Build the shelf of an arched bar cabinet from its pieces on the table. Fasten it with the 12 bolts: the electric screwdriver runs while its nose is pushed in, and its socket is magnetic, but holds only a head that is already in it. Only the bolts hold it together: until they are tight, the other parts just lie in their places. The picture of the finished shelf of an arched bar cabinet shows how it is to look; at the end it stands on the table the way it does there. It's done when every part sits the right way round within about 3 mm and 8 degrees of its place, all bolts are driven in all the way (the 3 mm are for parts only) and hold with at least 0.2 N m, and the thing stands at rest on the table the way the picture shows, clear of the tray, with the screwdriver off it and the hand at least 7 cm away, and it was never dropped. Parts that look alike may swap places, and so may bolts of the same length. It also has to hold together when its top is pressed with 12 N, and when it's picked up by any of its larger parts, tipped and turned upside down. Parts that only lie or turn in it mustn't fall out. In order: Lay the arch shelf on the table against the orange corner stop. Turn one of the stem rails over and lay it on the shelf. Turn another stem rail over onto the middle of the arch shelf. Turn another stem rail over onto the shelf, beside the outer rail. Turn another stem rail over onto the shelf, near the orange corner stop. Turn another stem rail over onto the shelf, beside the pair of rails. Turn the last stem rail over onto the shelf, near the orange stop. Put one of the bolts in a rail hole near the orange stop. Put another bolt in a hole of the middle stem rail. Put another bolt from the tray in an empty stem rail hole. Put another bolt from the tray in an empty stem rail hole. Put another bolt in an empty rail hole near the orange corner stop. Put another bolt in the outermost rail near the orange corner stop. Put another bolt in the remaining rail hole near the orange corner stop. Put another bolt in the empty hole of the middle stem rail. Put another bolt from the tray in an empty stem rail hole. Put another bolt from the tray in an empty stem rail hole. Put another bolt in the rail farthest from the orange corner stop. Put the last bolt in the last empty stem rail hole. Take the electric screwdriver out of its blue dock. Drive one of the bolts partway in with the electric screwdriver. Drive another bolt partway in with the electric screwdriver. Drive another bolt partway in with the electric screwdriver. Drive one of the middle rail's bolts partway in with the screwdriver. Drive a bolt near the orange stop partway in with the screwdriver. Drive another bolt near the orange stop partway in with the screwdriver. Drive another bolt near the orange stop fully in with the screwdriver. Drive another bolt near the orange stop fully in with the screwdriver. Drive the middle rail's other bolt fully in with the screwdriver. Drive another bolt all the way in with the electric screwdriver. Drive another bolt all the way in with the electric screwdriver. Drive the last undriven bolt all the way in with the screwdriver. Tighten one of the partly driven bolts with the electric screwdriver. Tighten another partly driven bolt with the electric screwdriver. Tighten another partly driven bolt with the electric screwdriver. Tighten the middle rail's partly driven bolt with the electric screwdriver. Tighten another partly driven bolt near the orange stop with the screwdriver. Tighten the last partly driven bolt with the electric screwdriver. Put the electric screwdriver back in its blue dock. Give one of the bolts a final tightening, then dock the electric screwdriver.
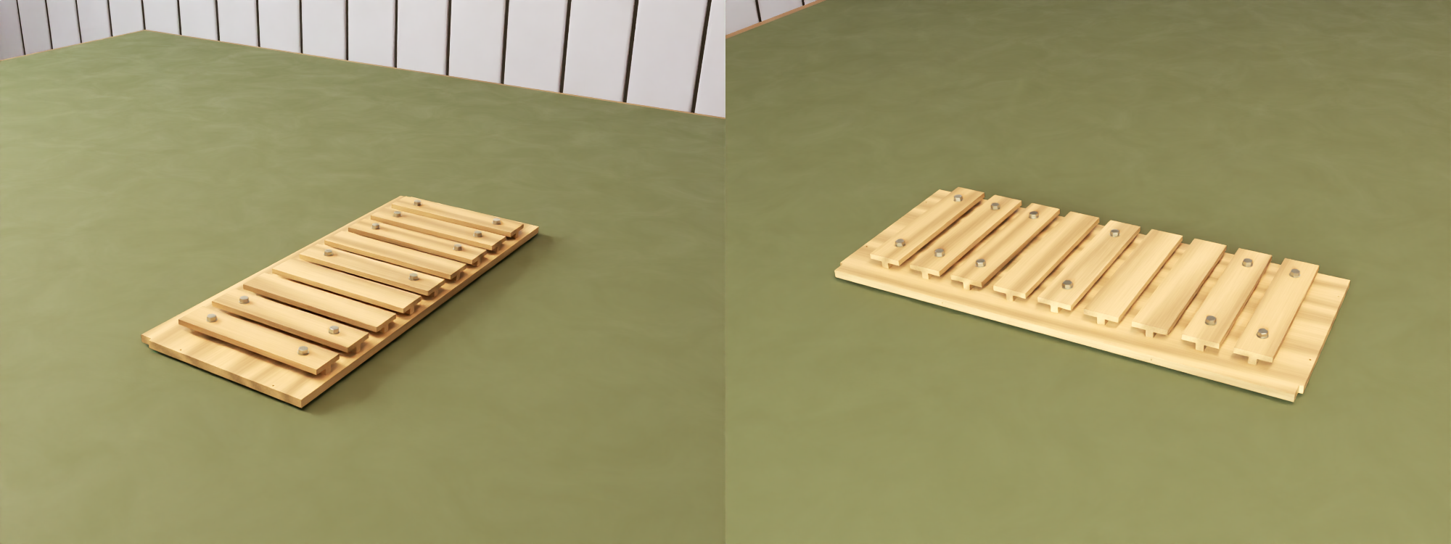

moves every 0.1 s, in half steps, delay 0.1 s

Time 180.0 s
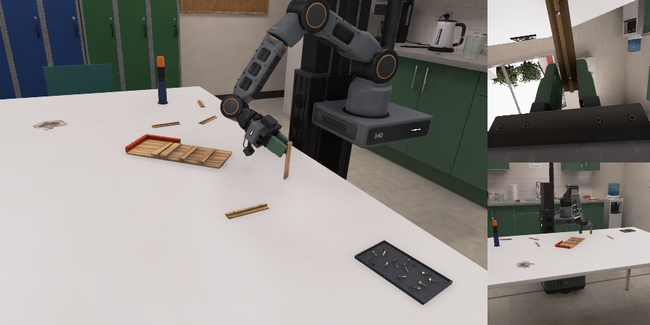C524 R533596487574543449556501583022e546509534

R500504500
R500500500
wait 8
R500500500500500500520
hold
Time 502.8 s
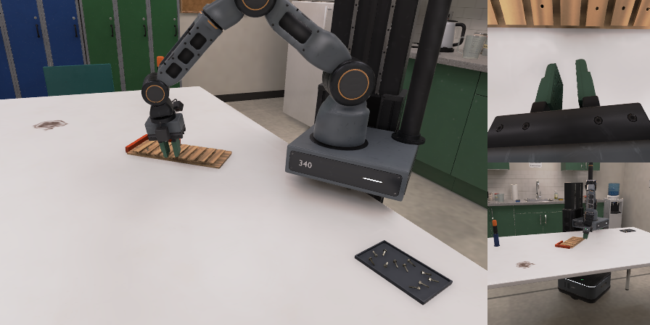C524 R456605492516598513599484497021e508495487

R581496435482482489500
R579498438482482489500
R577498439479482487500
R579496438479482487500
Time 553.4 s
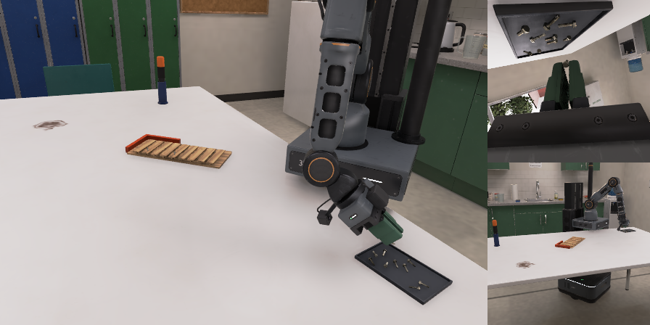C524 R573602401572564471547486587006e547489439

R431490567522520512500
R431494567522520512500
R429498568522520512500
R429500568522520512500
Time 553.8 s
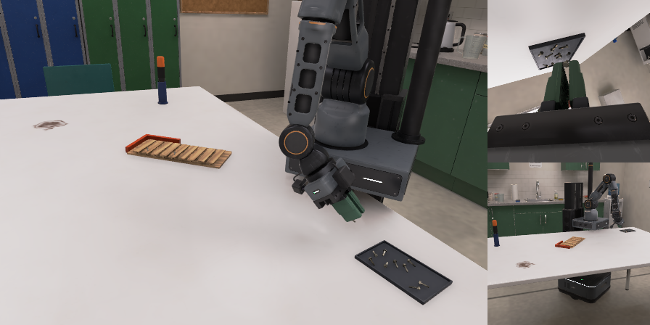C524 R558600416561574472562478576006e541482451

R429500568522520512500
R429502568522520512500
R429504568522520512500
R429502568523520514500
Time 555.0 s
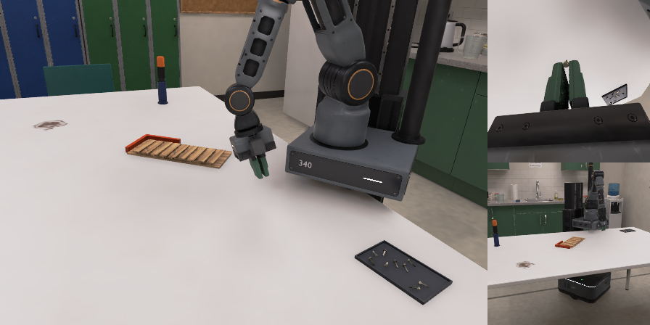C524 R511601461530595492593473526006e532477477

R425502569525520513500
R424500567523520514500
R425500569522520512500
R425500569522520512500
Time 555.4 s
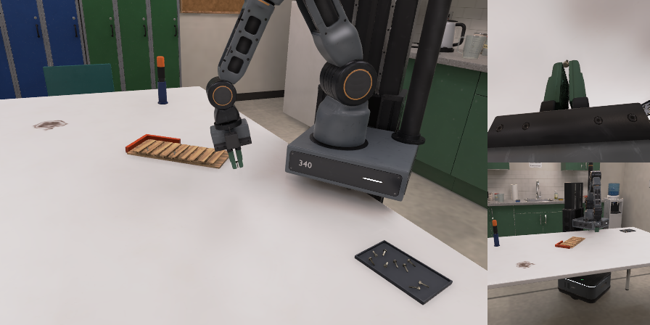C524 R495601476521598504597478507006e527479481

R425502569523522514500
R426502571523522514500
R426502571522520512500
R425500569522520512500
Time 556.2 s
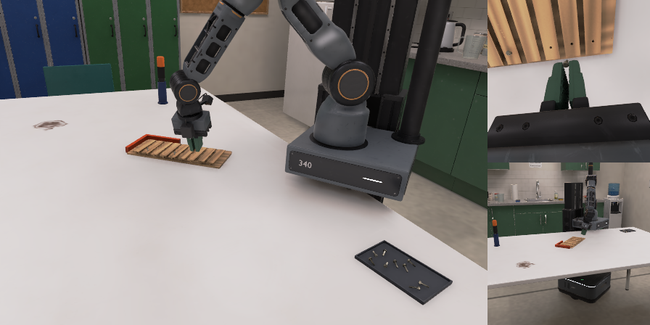C524 R466602504510595529597498475006e515488489

R480512517
R492512507502502501500
hold
hold
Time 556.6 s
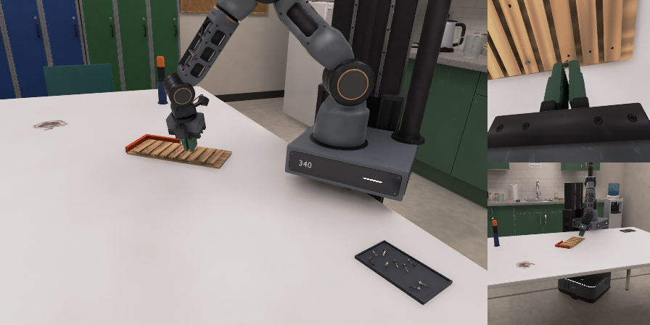C524 R464604506509594531596500472006e513490490

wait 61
R500504500
R499508498
R499508498
R500508500
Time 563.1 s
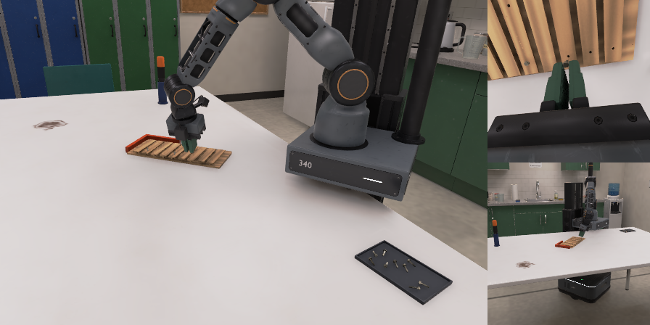C524 R464605506509594531596500472006e512491490

R500508500
R500510500
R500510500
R500510500
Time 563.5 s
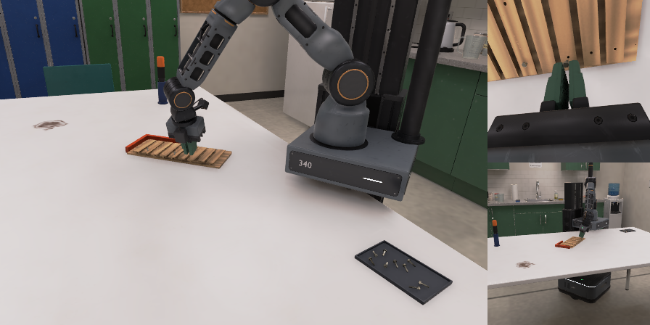C524 R464607506509594531596500472006e511492490

R500510500
R500508500
R500508500
R500508500
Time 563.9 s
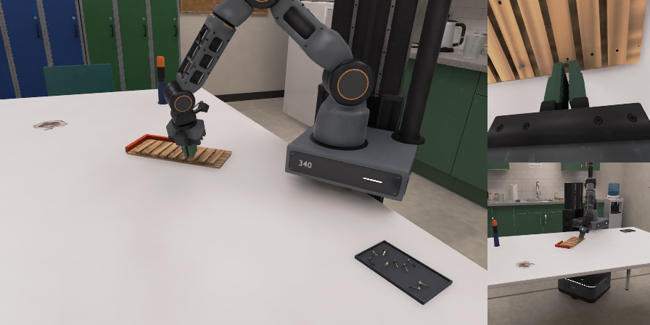C524 R464609506509595531596500472006e510493490

R500508500
R500506500
R499506498
R498506499
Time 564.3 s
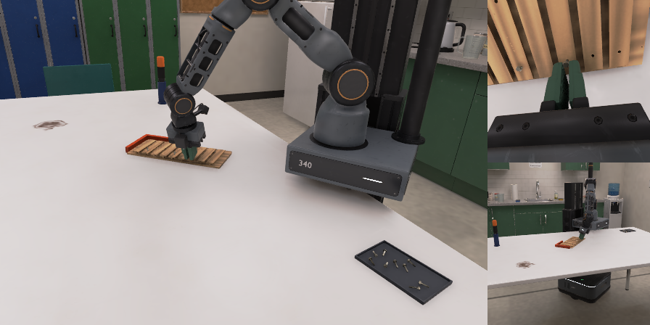C524 R464610506509594531596500472006e509494489

R498504501
R500502500
R500502500
R500504500
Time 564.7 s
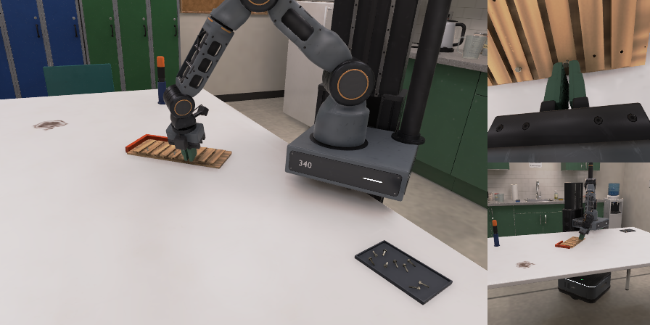C524 R463611506509594531596500472006e508495489

R500504500
R502504499
hold
hold
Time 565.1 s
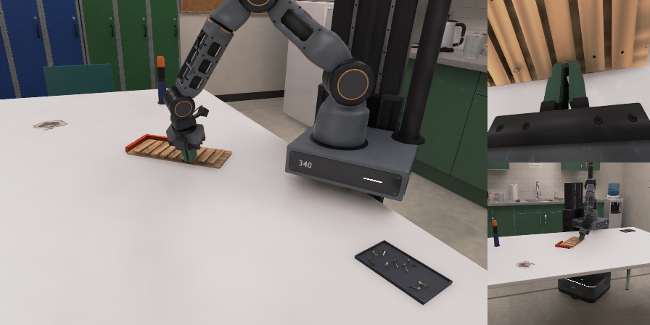C524 R464612506509594531596500472006e508495489

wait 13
R501500502500500500514
R501500502500500500504
R500500500
hold
hold
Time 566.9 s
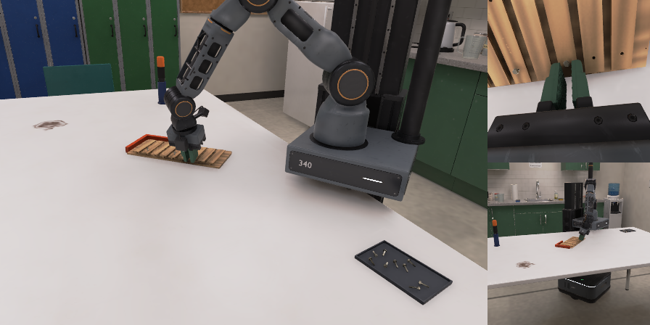C524 R464612506509594531596500472010e508495490

hold
hold
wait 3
R500498500
R500494500
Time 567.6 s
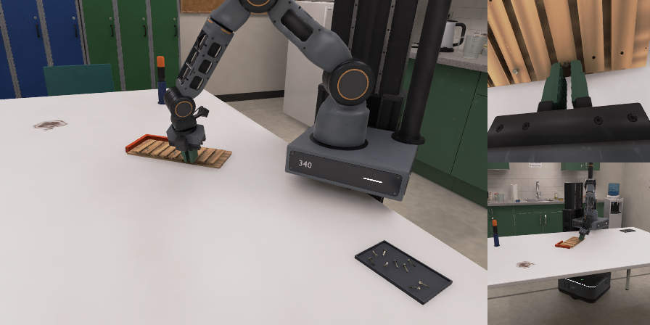C524 R464612506509594531596500472010e508495490

R500488500
R500478500
R500476500
R500480500
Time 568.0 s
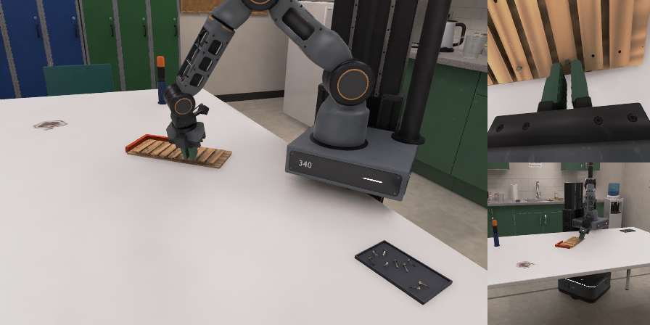C524 R463609506509595531596500472010e510493490

R503488497500498500500
R510494491498492501500
R523498478494484502500
R536498462488474502500
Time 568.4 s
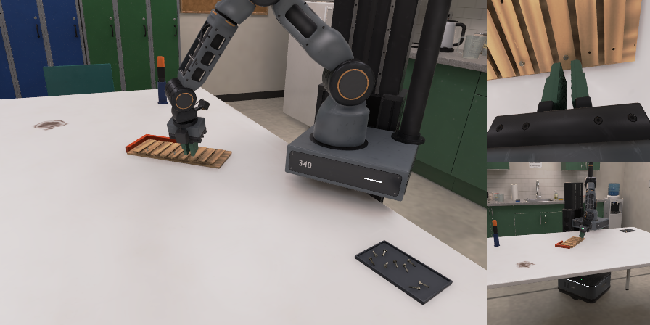C524 R465606504507595531597500476010e513490489

R551496447482464501511
R564498436477456501500
R571498430477452499500
R573498430476450497500
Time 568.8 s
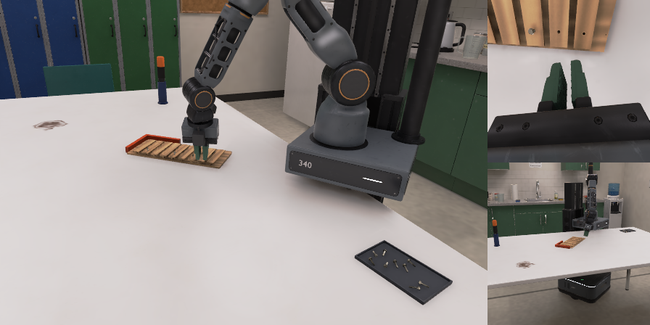C524 R477606492499598518600500505014e521482485

R574498429475450495500
R574498429477450492500
R573496431476450491500
R574496433477448486500
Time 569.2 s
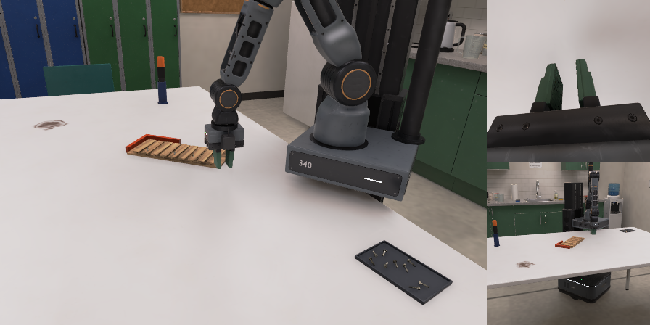C524 R493605477500600501591500542021e529478482

R574496433478448484500
R571496432480450483500
R571498432481450481500
R571498432481448481500
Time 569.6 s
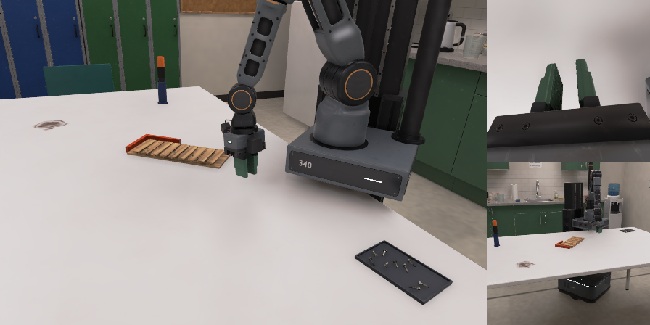C524 R509605462513599489569499573021e533476477

R569496433483448478500
R567496433487448477500
R567496433490450476500
R567496433492450475500
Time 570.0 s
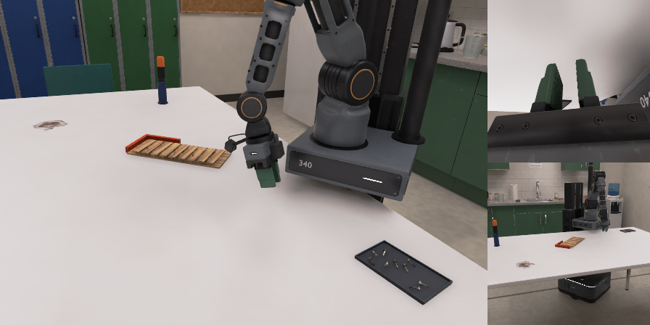C524 R524604448533594488535500594021e534478468

R565498434494448473500
R563498433496448472500
R563498433498450473500
R563496433501450475500
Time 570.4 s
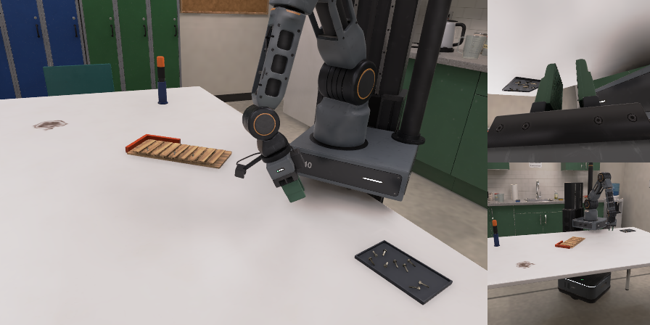C524 R538603434552585502498500600021e536483454

R561496433504450474500
R561498433507450475500
R560500431509448476500
R560502431511448476500
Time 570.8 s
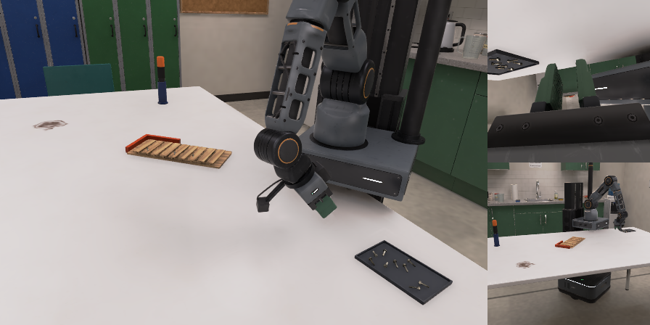C524 R552603420561574527460499592021e542492438

R560504431512450478500
R561506433515450481500
R559506434516452483500
R552506438516458485500
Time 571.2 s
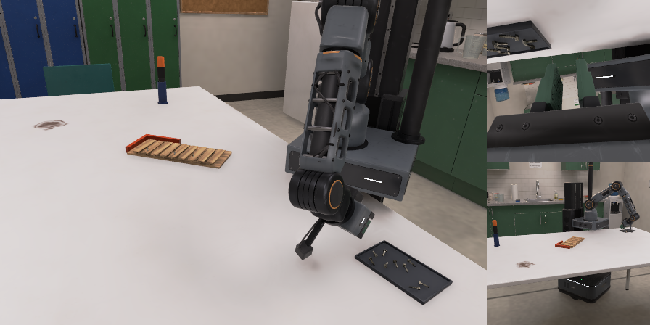C524 R565603405555561557428499570021e552507423

R542506447513464488500
R530510461510474493500
R518514478507484496500
R510518491
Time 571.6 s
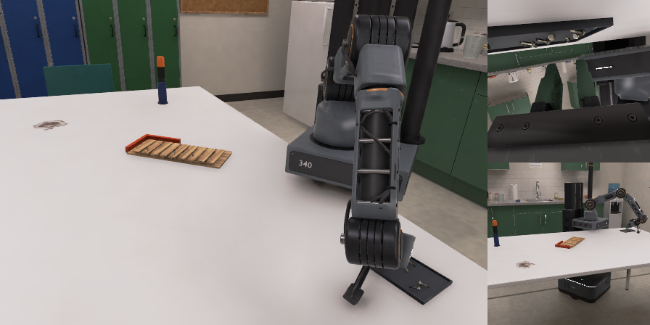C524 R573605395543551575413500550021e559520415

R503518497
R499510498500500500500
hold
hold
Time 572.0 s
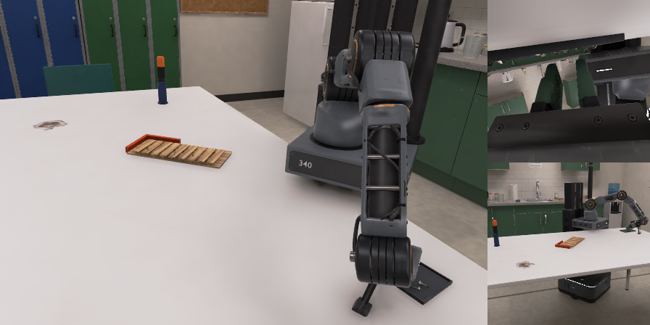C524 R574608394542550576413500548021e560522415

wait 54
R500500500500500500492
R500504500500504500500
R498508501500508500500
R498510501500510500500
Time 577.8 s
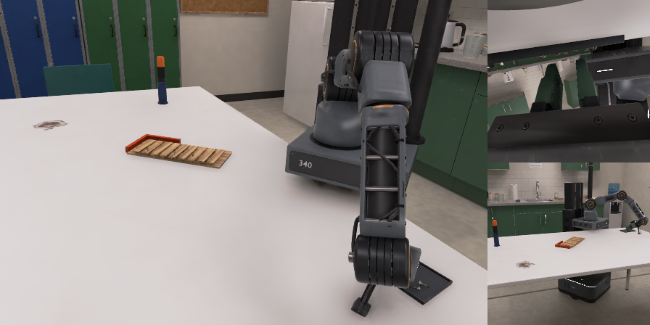C524 R574609394544550575414500551018e559522415

R500510500500508500500
R500510500
R500510500
R500508500
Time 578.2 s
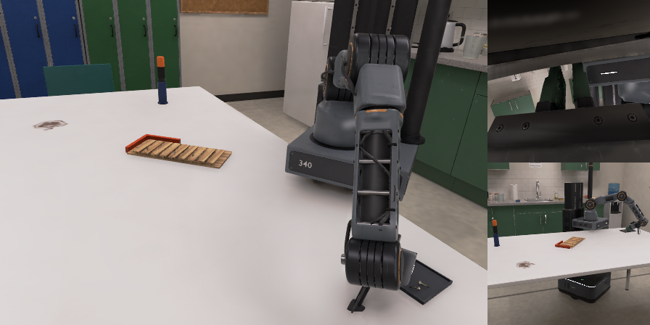C524 R574611394547550573416500554013e558524414

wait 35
R500500500500500500487
hold
hold
hold
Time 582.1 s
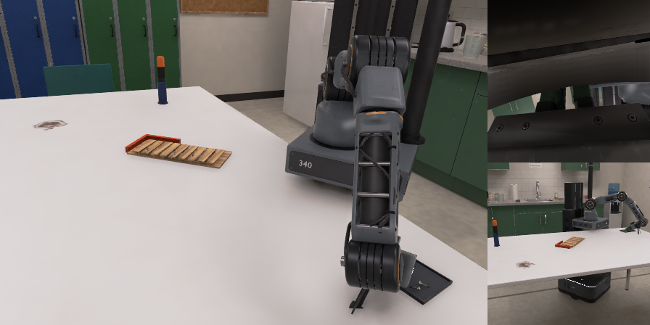C524 R574611394547550573416500554009e558524414

hold
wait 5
R498498501
R498488501
R500478500
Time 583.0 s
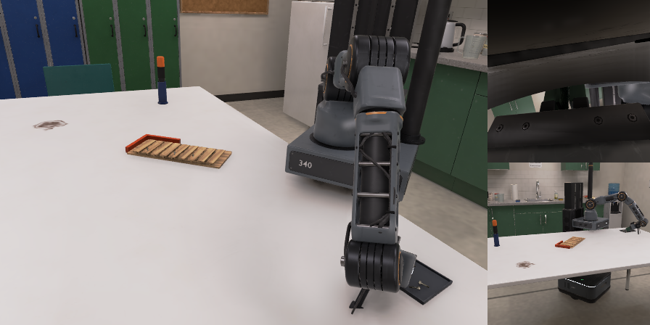C524 R574611394547550573416500554006e558523414

R500476500
R497480503500502500500
R490488509501506504500
R481490520505514509500
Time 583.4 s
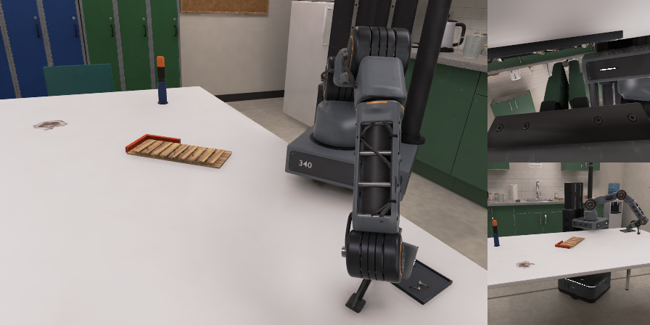C524 R573607395548550572417500555006e557519416

R466486538507522517500
R453480552510530524500
R442476564513538529500
R436476570516540531500
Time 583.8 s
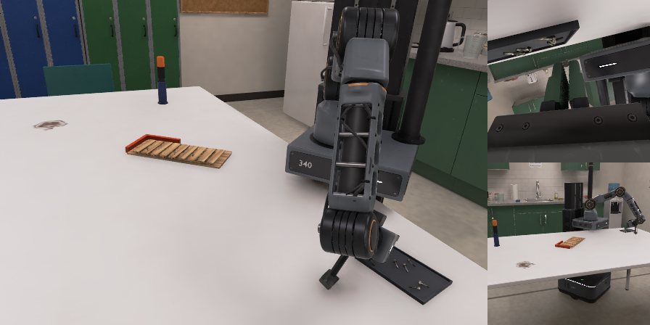C524 R565603404553553566430485570006e550508423

R434480572516542533500
R434484572516542533500
R434490571514542533500
R432496571515542535500
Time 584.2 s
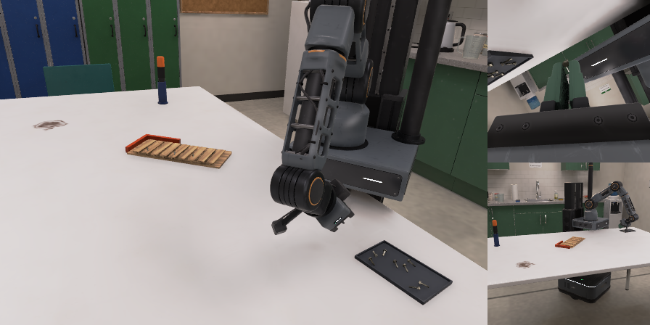C524 R551599419560560554462462584006e540497435

R431498574517542535500
R431500574517542535500
R432502573517542535500
R432502573514542533500
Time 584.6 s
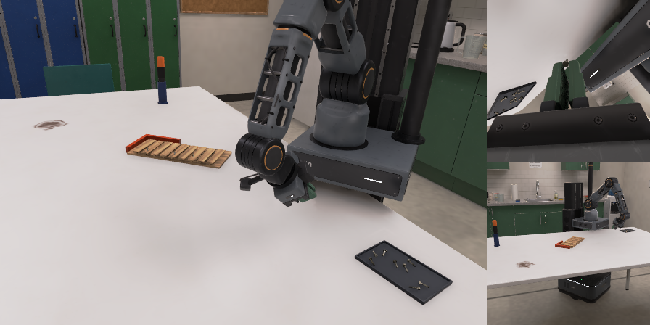C524 R536599435559569542502447585006e532490447

R431504574514542533500
R428504572517542535500
R426504573517544535500
R427502575517542535500
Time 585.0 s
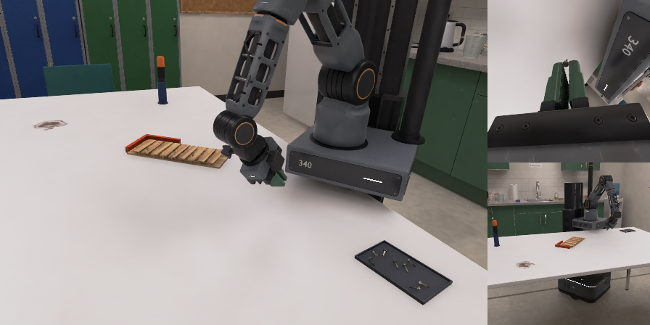C524 R521600451552579532542443571006e527485460

R427502577517542535500
R427502575517542535500
R426502573515542535500
R426502573515542535500
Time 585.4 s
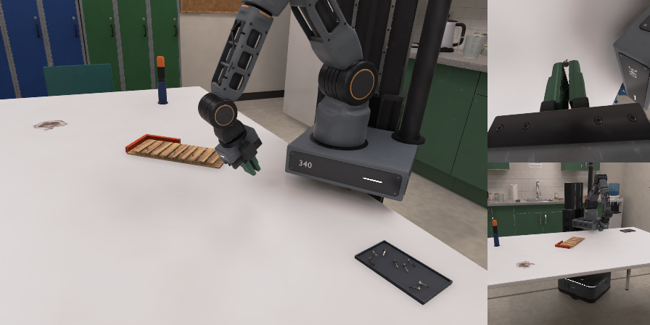C524 R505601468541587526575451546006e524483472

R426500573517544535500
R425500575517544535500
R425500575517542535500
R425500575517542535500
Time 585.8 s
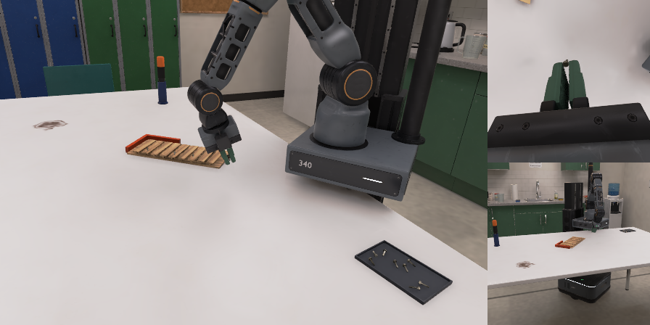C524 R490601484527593525594470512006e521483481

R427502575517542535500
R433504569516538531500
R446502556512530526500
R460504540508522520500
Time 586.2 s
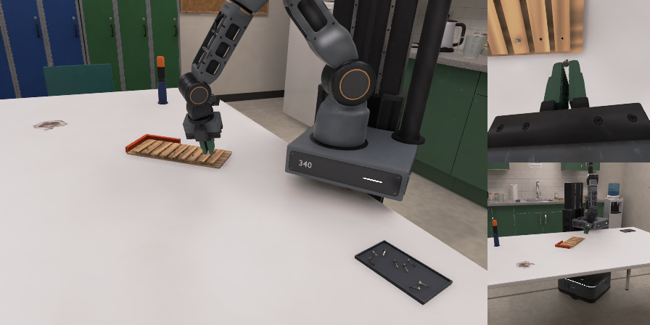C524 R475601499513595530598492481006e518485487

R477510522505512511500
R488514508504504505500
hold
R500502500500500500500
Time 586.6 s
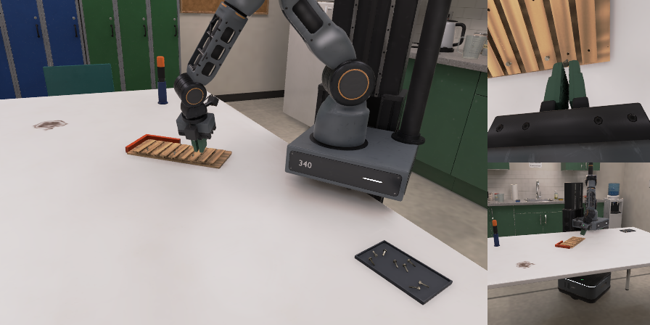C524 R471603504509594532596500473006e516487488

hold
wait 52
R500502500
R500506500
R498508501
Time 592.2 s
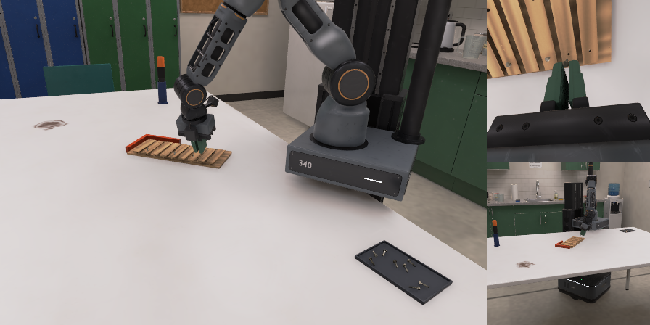C524 R471604503509594532596500473006e516487488

R498510501
R500510500
R500510500
R502510499
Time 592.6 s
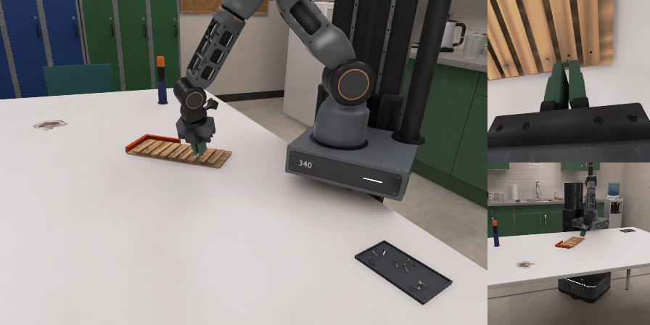C524 R471606504509594532596500473006e514489488

R500510500
R500510500
R501508502
R500508500
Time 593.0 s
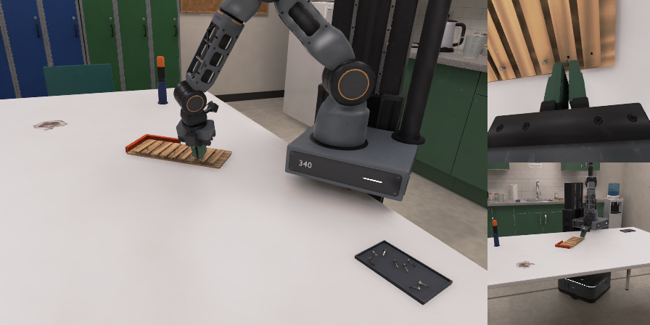C524 R471608504509594532596500473006e513490488

R500510500
R500510500
R500506500
R500504500
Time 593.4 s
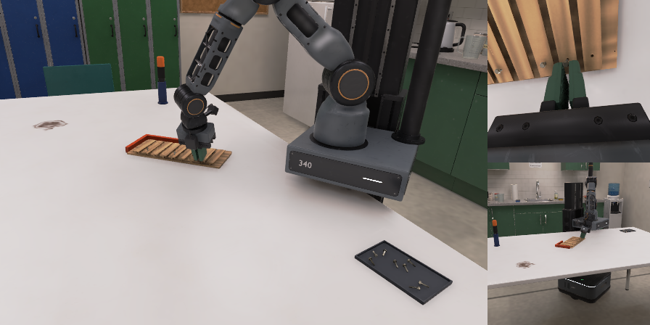C524 R471610504509594532596500473006e512491488

R500504500
R500504500
R500504500
hold
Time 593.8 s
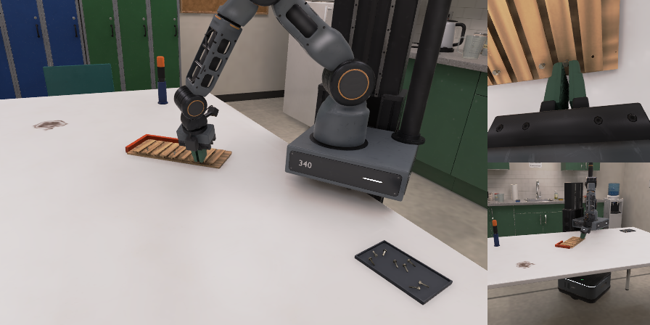C524 R471611504509594532596500473006e511491488

R500502500
R500504500
R499506498
hold
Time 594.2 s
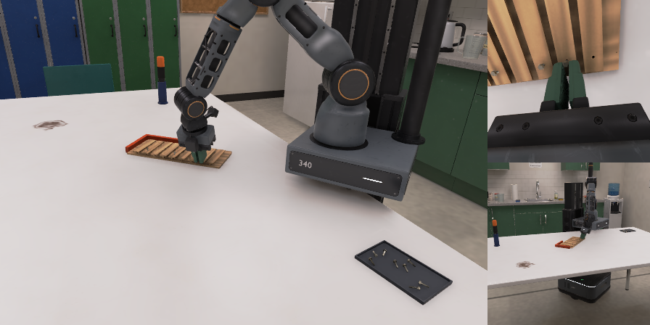C524 R471612504509594532596500473006e511492488

hold
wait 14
R500500500500500500515
R500500500500500500504
hold
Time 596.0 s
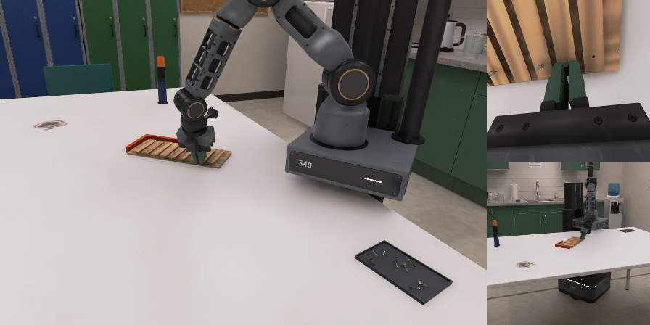C524 R471612503509594532596500473006e511492488

hold
hold
hold
hold
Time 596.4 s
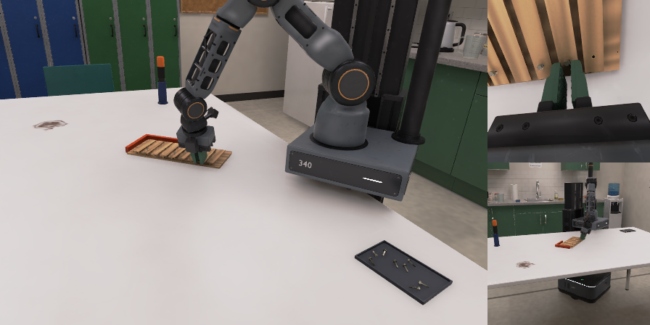C524 R471612503509594532596500473010e511492488

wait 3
R500498500
R500492500
R500484500
R500478500
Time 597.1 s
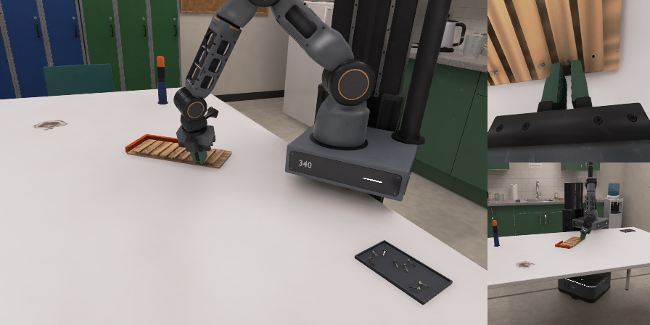C524 R471611503509594532596500473010e512491488

R500476500
R500482500
R503490497498498501500
R511496488496492501500
